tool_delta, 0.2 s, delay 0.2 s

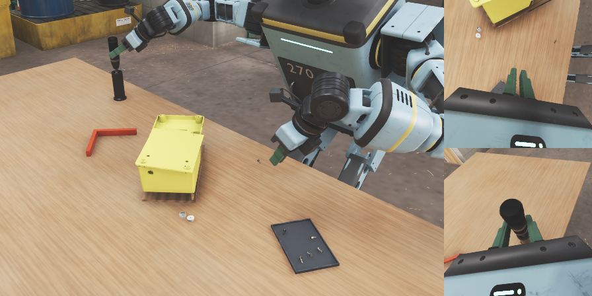R -374 482 1477, -81 57 10, 12 0 99, 33. L 124 502 813, -36 86 36, 71 0 70, 8. Base. Camera 656, 0 51 86, 100 0 0

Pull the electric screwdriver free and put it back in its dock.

R496500502500500500468 L500500500500500500501 B500500500
